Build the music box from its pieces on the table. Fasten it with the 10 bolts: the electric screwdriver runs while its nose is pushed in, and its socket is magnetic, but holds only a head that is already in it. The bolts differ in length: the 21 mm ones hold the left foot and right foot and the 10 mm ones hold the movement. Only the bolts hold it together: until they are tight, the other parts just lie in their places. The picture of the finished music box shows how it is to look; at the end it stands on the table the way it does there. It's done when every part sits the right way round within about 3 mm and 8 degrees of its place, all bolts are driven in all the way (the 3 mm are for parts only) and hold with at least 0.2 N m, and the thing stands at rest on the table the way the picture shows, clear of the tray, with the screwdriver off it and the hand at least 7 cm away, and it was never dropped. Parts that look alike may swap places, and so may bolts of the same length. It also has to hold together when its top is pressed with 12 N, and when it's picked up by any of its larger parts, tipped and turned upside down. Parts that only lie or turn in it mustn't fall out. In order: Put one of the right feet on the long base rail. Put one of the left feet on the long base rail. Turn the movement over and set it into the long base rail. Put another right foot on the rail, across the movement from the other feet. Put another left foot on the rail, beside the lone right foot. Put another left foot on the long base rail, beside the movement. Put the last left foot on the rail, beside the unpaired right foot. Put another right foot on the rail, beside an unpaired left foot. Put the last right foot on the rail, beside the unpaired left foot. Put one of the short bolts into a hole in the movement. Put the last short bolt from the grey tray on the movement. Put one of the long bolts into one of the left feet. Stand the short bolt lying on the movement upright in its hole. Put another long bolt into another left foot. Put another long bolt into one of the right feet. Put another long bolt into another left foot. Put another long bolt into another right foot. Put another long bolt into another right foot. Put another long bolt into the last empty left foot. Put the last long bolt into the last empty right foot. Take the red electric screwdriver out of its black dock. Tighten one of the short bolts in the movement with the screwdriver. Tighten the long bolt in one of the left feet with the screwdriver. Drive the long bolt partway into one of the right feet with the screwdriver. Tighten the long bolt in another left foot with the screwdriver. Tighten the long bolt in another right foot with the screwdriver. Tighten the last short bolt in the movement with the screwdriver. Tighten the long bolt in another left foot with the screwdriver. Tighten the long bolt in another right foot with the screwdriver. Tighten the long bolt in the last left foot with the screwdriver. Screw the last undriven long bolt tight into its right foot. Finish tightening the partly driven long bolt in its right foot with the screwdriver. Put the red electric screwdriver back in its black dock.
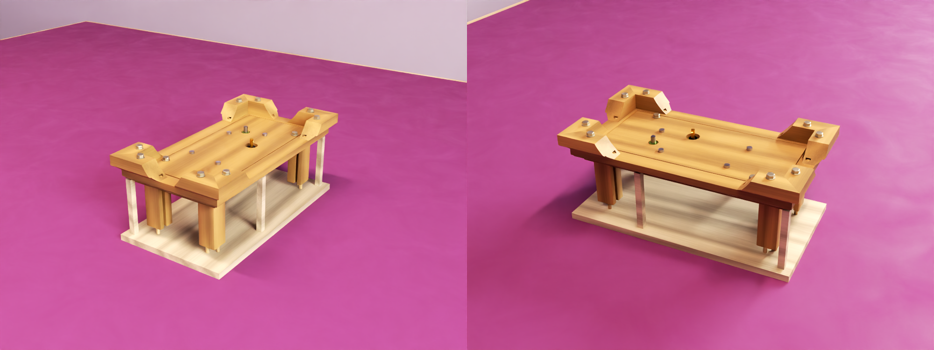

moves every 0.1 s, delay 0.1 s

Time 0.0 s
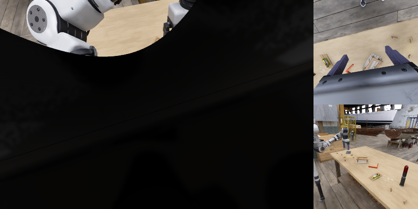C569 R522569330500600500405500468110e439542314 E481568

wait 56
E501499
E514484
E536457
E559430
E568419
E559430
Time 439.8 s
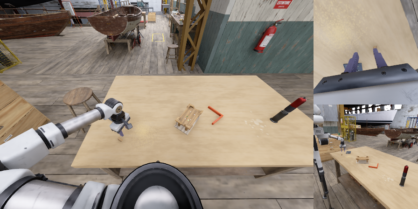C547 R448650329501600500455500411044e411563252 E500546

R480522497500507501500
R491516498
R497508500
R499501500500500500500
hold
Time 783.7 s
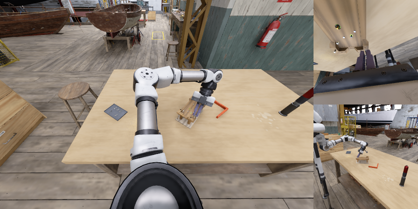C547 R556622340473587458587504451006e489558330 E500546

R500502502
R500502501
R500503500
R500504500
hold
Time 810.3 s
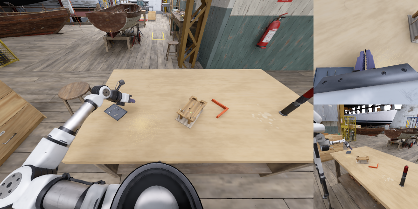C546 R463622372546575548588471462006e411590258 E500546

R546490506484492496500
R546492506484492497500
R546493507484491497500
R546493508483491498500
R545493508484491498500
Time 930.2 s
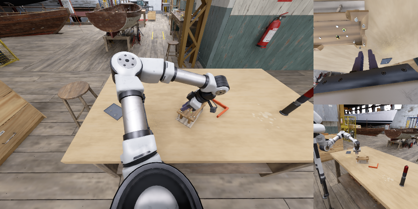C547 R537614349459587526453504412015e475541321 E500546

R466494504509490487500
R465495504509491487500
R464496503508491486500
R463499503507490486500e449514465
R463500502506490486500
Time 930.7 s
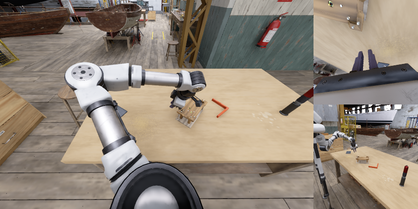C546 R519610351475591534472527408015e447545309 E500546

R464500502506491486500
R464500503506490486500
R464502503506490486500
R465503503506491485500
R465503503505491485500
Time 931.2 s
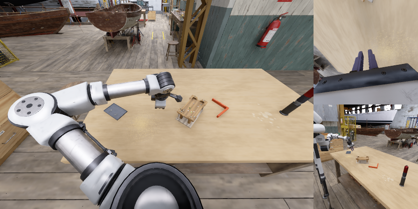C547 R500610352492591541499541409015e424555287 E500546

R464504504504490485500
R462506505504490485500
R460507505504491485500
R459507505503491484500
R461508504503491484500
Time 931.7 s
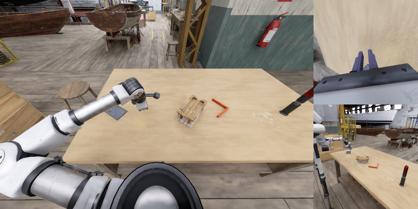C547 R480613355510586549527545415015e411573261 E500546

R463509503502492484500
R463509503502492484500
R462509504502492484500
R462510504501492484500
R462511504501492483500
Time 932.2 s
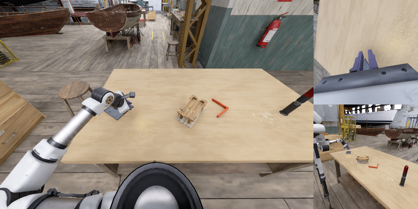C547 R459617357527579555552536423015e410591242 E500546

R463512504500492483500
R463513504500492483500
R465515503500493484500
R467518502499493484500
R470523502499494484500
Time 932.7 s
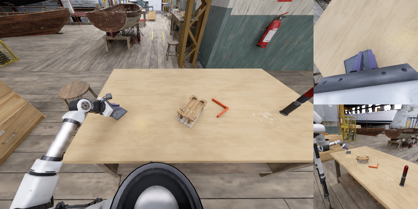C547 R439624358542567561571517432015e414605235 E500546

R473527503499495486500
R481527502499497491500
R490522501500499496500
R496511501
R499503500
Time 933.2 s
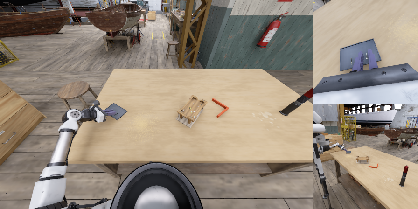C547 R427637359551558563578500437015e418616235 E500546

R500500500
hold
hold
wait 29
R500502500
R501507501499500500500
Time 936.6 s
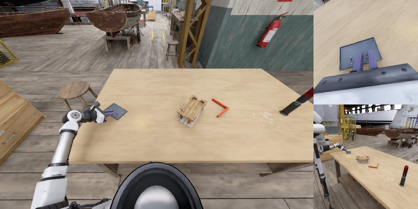C547 R427638360551558563578501437015e418617235 E500546

R502512502499501500500
R501514502
R500512501
R500507500
R500503500500500500485
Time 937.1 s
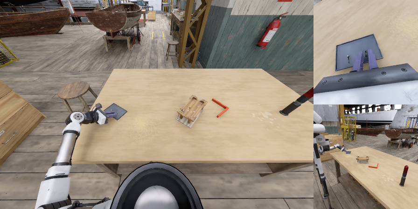C547 R427643360551559562577500436015e419619236 E500546

hold
hold
hold
hold
hold
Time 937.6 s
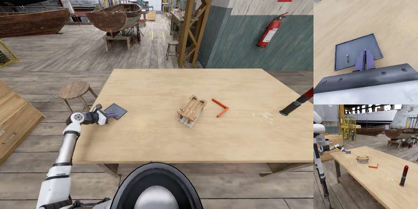C546 R427644360552559562577500436006e419619236 E500546

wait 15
R500500500
R502492500
R506481500
R513473500502503503500
R521472501504506507500
R527475502506509510500
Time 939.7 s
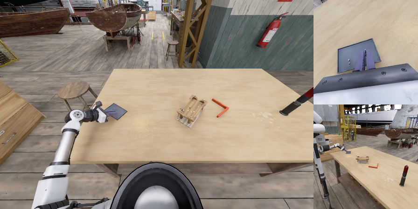C546 R431635360551559562575504434006e417615236 E500546

R529480502507511512500
R529483502508512512500
R530484502508512512500
R531486502508512512500
R531488501507511513500
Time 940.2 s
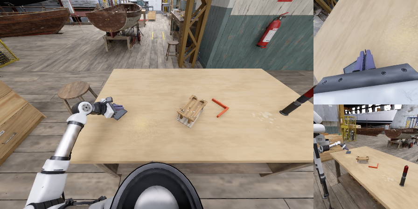C547 R445626361550562560559526424006e416611238 E500546

R531490501507511512500
R531491501507512512500
R531491502508513512500
R530491502508513512500
R531491502507512512500
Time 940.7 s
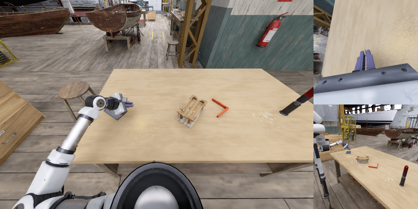C547 R462620362548566558533548419006e414606243 E500546

R532491502506512512500
R533492502507513512500
R533493502507513511500
R532494501507513511500
R530494500507513511500
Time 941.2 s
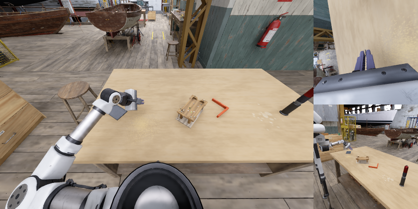C547 R480616363547569556501562422006e412600253 E500546

R530495501507513512500
R531495502506513512500
R531496503506513511500
R531497503507513511500
R531497503507513511500
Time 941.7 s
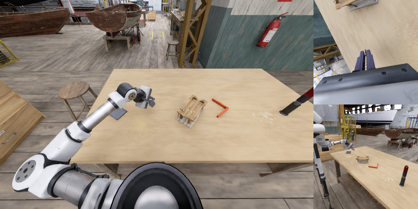C547 R496613364544572553469568433006e413592266 E500546

R530496503506514511500
R530496503506514511500
R531496502506514510500
R532498501506514510500
R531499501506514511500
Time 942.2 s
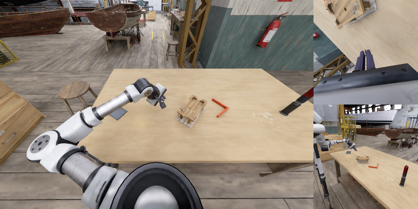C547 R513611365543575550441565453006e418584281 E500546

R531499502506514511500
R532499502506514510500
R532499501506514510500e519489528
R531498500506514510500
R530499501505515510500
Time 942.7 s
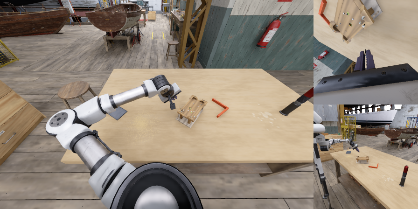C547 R530611366541578548419555479006e427576296 E500546

R529501502505515510500
R529502503506515510500
R530501504506515509500
R530501504505515509500
R530501503505515510500
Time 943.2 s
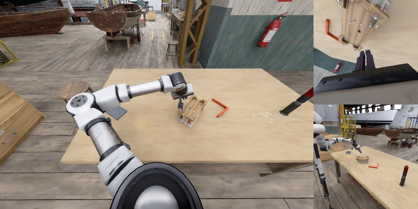C547 R546611367539580545409540508006e439569309 E500546

R530500502505515510500
R530500500505515509500
R529502500505515509500
R528503502505515509500
R527504501505516509500
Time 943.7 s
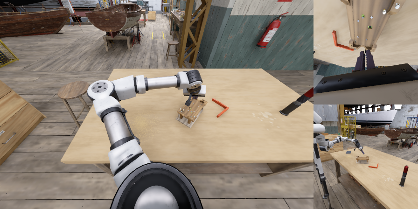C547 R562611368536583542410521537006e454563319 E500546

R525505500505516508500
R524506500505515508500
R523506501505515508500
R520510501504513507500
R515513500502509505500
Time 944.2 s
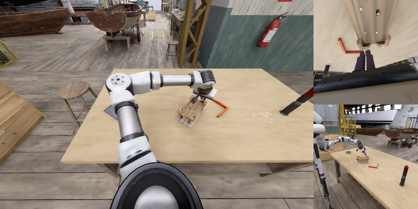C547 R576614369535585539422503563006e467561326 E500546

R509510500501505503500
R503504500
hold
hold
hold
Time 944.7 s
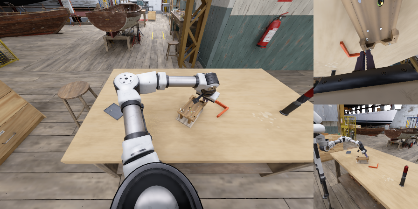C547 R580618369534586538428497570006e472561327 E500546

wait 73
R500502499
R499504498
R499505498
R500505499
R500504500
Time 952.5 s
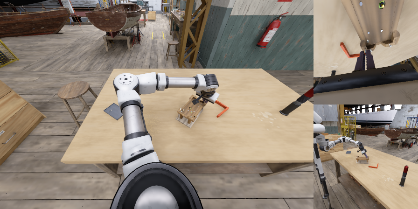C547 R580620368534586538428497570006e472562327 E500546

R500504500
hold
hold
hold
hold
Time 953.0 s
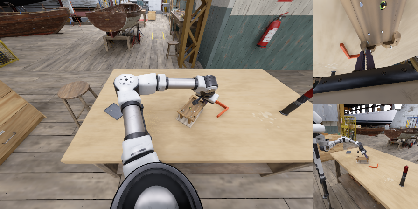C547 R580621368534586538428497570006e472563328 E500546

Re501495500
hold
hold
R500498500
R500495500
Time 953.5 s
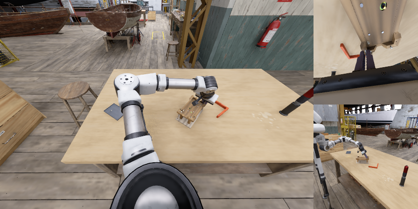C547 R580622368534586538428497570006e472562327 E500546

hold
R500498500
hold
hold
hold
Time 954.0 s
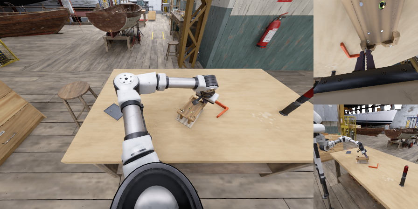C547 R580620368534586538428497570006e472561327 E500546

hold
hold
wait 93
R501500501
R501501501
R501502501
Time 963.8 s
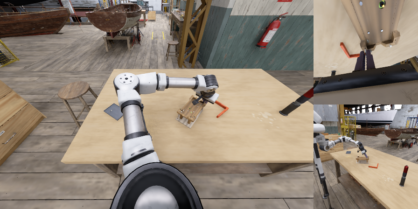C547 R580620368534586538428497570006e472561327 E500546

R500502500
R500502500
R500503500
R500503500
hold
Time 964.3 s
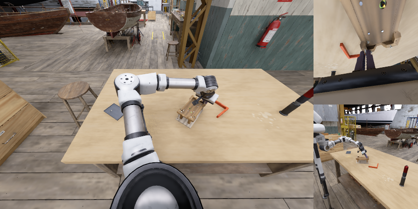C546 R580622368534586538428497570006e472562328 E500546

hold
hold
Re501491498
hold
hold
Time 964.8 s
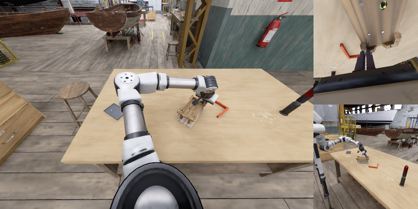C547 R580621368534586538428497570006e472560327 E500546

R500501500
R499503500
R500505500
R500505501500500500515
R500504501500500500504
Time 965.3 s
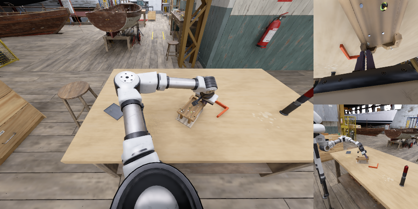C547 R580623368534586538428498570006e472560327 E500546

hold
hold
R499500500
R499499500
R500497500
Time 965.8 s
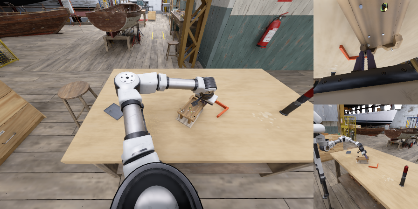C547 R580624368534586538428498570010e472560327 E500546

R501495500
R501492500500500500505
R500488499
R498484498
R498488498
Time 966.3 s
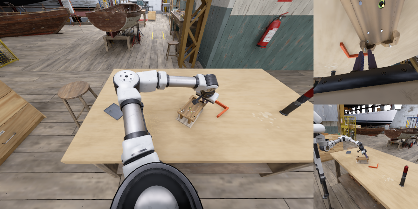C547 R580619368534586538428497570015e472559327 E500546

R499494499
hold
hold
hold
hold
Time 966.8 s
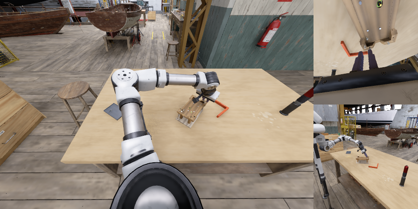C547 R579617368534586538428497570015e471557326 E500546

hold
hold
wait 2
Re502488498
hold
hold
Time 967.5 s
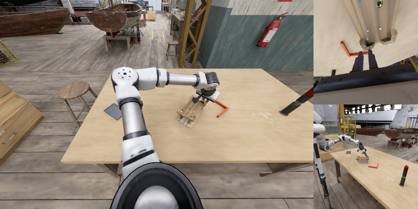C547 R579617368534586538428497570015e472555326 E500546

hold
hold
hold
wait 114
R498498500500499499500
R493491500499497499500
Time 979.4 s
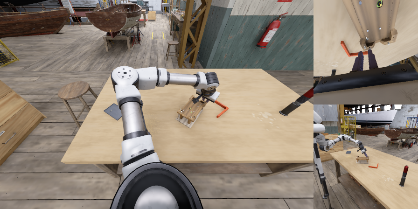C547 R579617368534586538428498569015e472554326 E500546

R486485501497494498503
R480486501495489497500
R476490501493485496500
R473494500492484495500
R471496499492484495495
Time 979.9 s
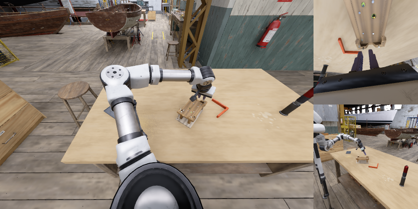C547 R570611368532587537417507555018e465552322 E500546

R470497498492484496500
R470497499492484496494
R469497501492483496504
R468498502492483496490
R469499502492483496500
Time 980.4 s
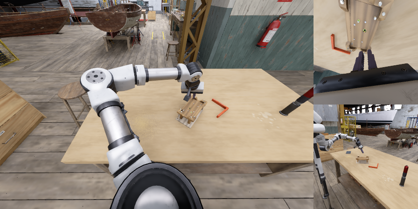C547 R553609368528590533405521525006e454551316 E500546

R469500501492483496505
R468502501493483497500
R467503502493483497500
R467502500493483497500
R466501499493483497500
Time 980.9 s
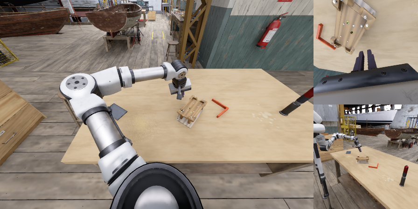C547 R536610369525592529405529491011e443552309 E500546

R466501499493483497500
R466502501493483497500
R467503501494483498500
R467503501494483498500
R466502500494483498500
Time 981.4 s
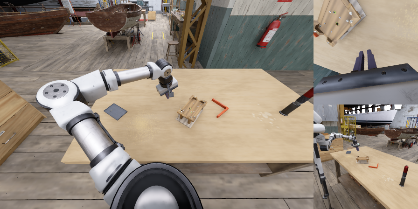C547 R518611369521594525414530458011e434552300 E500546

R465503500494482498500
R466504501494482498500
R467505502494482498500
R468506502494482498500
R467506501494482499500
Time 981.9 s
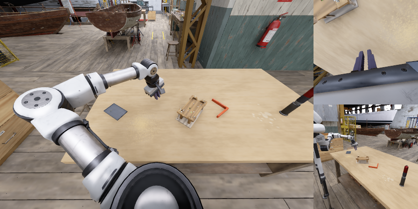C547 R500613369518596521435527429011e428552292 E500546

R466505500495482499500
R465504500495483499500
R465504500495482499500
R467504500495482499500
R466504500495482499500
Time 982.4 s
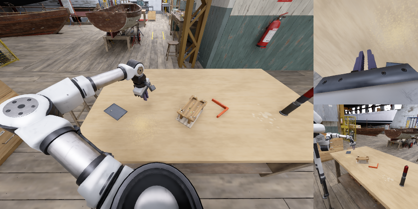C547 R481615369514598516463520409011e424552285 E500546

R466505500495482500500
R466506501496482500500
R467507501496482500500
R466507500496482500500
R466507499496482500500
